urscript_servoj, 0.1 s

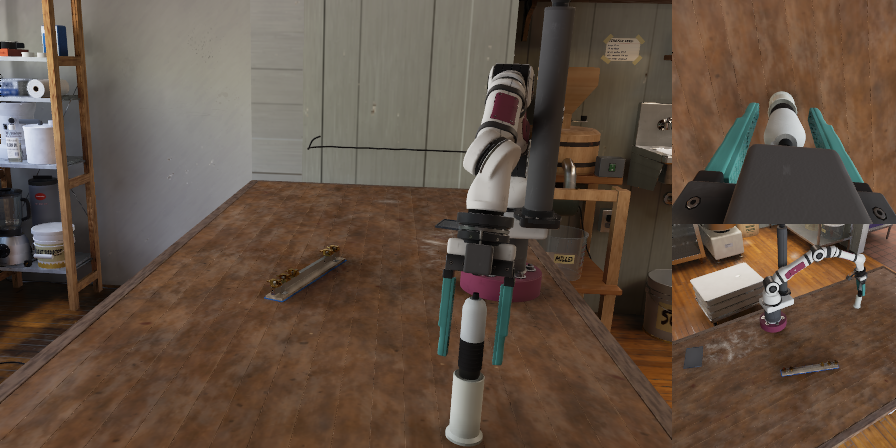R joints -77 55 58 -17 60 -16, 139 579 124, 6 25 -97, 97 -23 0, 56. Camera 251 1308 470, 8 -96 -25, -100 -9 2
servoj([-1.3395, 0.9564, 1.0109, -0.2907, 1.0559, -0.2793])
rq_move(77)

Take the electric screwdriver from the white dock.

servoj([-1.3402, 0.9612, 1.0132, -0.2868, 1.0443, -0.2751])
